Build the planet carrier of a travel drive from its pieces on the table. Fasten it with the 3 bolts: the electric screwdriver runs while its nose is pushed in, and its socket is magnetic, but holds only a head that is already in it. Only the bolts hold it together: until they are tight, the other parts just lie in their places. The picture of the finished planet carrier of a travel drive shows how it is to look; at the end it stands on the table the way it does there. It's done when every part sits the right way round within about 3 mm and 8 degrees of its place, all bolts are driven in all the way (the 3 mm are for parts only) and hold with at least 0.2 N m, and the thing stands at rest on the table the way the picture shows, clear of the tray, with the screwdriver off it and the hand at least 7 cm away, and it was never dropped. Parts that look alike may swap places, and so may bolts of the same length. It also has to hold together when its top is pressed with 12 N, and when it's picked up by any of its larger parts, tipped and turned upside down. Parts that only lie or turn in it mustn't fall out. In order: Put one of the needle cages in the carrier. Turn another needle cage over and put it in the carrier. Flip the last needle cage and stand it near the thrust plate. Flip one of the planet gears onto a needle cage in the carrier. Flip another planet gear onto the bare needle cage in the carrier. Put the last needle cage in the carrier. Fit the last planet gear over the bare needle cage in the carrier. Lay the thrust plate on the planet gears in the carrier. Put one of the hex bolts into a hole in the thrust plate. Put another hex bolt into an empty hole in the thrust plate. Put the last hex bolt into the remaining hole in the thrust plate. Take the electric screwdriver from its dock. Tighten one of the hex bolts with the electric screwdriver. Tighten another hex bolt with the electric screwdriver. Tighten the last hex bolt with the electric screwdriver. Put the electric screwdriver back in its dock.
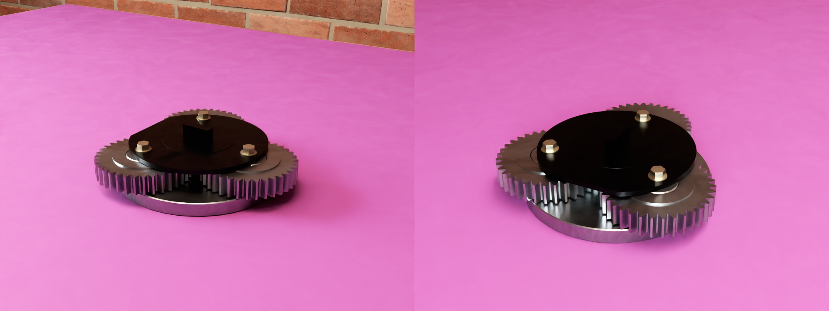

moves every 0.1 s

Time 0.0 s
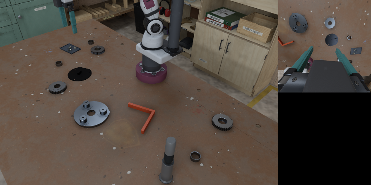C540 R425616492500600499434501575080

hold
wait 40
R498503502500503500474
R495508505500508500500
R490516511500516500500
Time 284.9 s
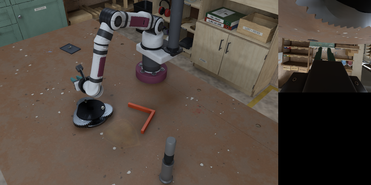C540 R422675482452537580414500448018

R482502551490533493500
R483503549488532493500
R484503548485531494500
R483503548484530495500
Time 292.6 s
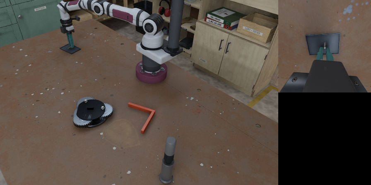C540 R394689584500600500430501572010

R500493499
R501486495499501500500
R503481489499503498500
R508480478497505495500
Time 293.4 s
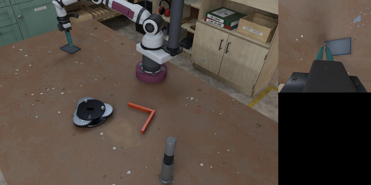C540 R399679568509599494441511580010

R519497443494513487500
R520498443494513487500
R520498444495513486500
R519498446495512486500
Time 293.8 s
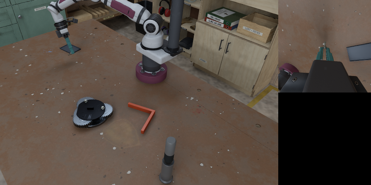C540 R407677542526595483462527589010

R518498446496512486500
R518496446496512486500
R519495446497512485500
R519496445497512485500
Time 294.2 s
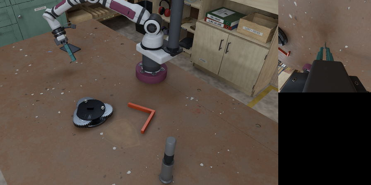C540 R414676521540588473483536592010

R519497444498511485500
R518496444498511485500
R519494444498511484500
R518494445499511484500
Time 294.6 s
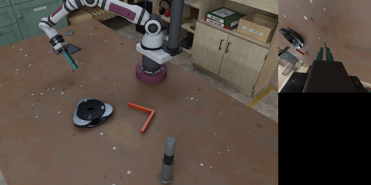C540 R421675498552578465505538592010

R518494446499510484500
R517495446500510483500
R516496445500509483500
R515497446500509483500
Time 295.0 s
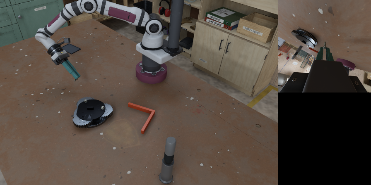C540 R428673476564565458526534590010

R516497447501509484500
R516498447501508484500
R516498446501508483500
R515498445502507483500
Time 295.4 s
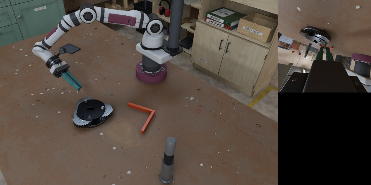C540 R434672455572550452542524588010

R515497446502507483500
R515496447502507483500
R514495449502506483500
R512497455502505485500
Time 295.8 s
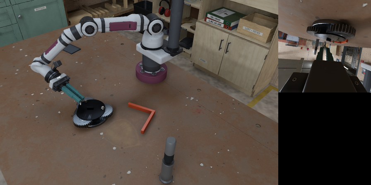C540 R440670433578534448552509585010

R509500464501504488500
R505503476501503492500
R502505486500502495500
R500505494
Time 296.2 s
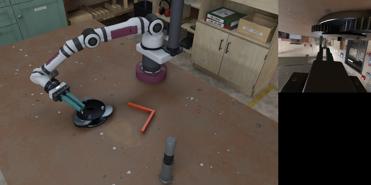C540 R443671422580525446556501583010

R499504498
R499502500
hold
hold
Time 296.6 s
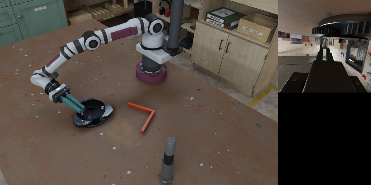C540 R443672422580524445556501583010

hold
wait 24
R500501500501500501500
R499502500503500503500
R500503500505500506500
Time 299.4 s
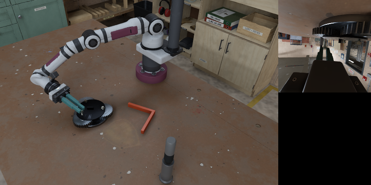C540 R442673422579528446556500583010

R501505500506500509500
R502505499507500510500
R502505499507500511500
R502505499506500509500
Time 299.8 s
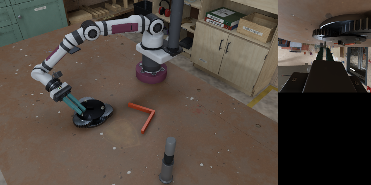C540 R443675422574543449557501582010

R501504499505500507500
R501503499503500504500
R501502500
R500502500
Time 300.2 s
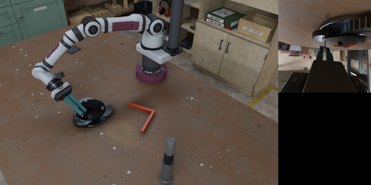C540 R444676422572549450557501582010

hold
R500501500
R501501499
R502501499
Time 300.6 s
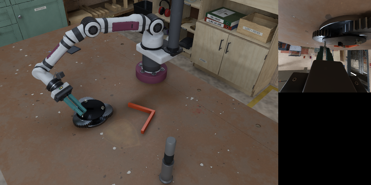C540 R444676421572548450557501582010

R502501499499499499500
R501501500498499496500
R500500501496500493500
R499500502494501491500
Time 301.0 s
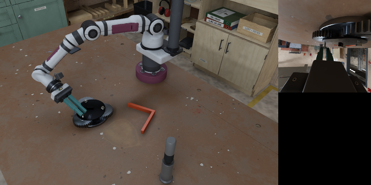C540 R444676421574543449556501583010

R498500503493500490500
R497501503494500490500
R498502502495499491500
R498502502496500493500
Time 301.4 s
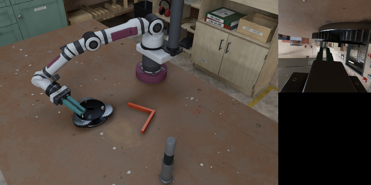C540 R443676422580526446556501583010

hold
hold
R500502501
hold
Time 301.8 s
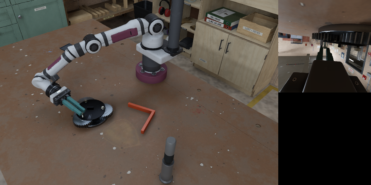C540 R443676422580524444557501582010

hold
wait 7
R499502501
hold
R500502502
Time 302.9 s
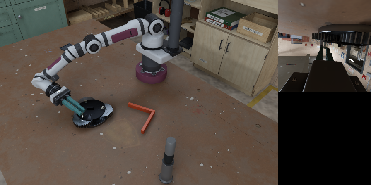C540 R442676422580523445557501582010

R501501502
hold
R501502500501499500500
hold
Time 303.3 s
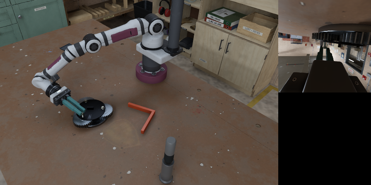C540 R443676422580524445557501582010

hold
R500501501
hold
R499501500
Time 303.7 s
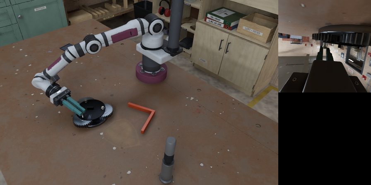C540 R443676422580524445557501582010

hold
R500501500
R500502500
R500502500501500501500
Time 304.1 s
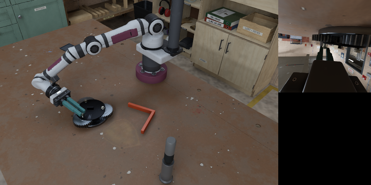C540 R442677422580524445556501583010

hold
R500501500
R499502501501500500500
R499502501
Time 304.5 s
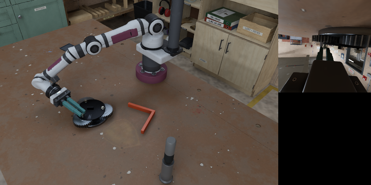C540 R442677422580525445556500583010

R500502501501500501500
R500502501
R500502500
R500502500
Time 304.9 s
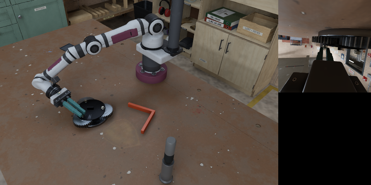C540 R443678422580526445556500583010

hold
R500501500
R500502500501500500500
R500502500501499501500
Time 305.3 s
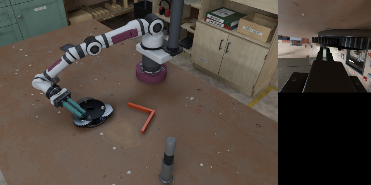C540 R443679422580526446556499583010

R500503501
R500503501501500501500
hold
R500502501
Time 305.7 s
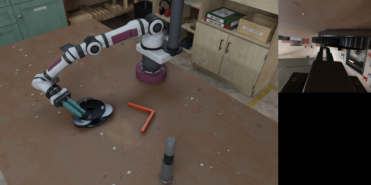C540 R443679422580527446556499583010

R500502500501499501500
hold
hold
R500500500500500500500
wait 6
R500500500500500500514
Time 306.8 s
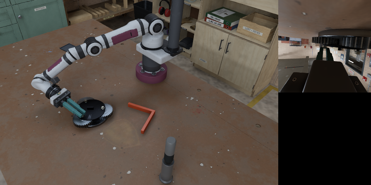C540 R443679422580527447556499583010

R500500500500500500510
hold
hold
R500499500
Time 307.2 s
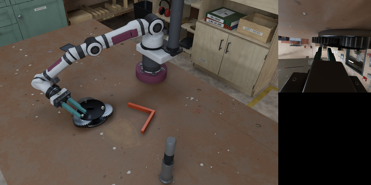C540 R443679422580527447556499583020

R500497500
R500494500
R500490500
R500488500
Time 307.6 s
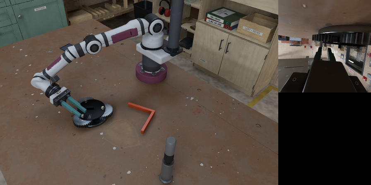C540 R443676422580527447556499583020

R500487500
R499489500
hold
hold
